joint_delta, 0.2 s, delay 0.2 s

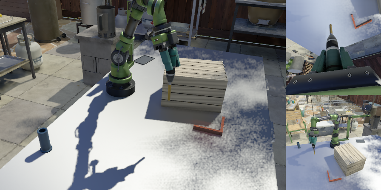R joints -11 20 -75 81 12 85 -69, 359 -314 353, 42 -18 -89, 36 93 -3, 39. Camera 542 -1176 745, -28 81 -51, 94 34 3

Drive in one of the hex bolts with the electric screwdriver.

R199332440564311473598461
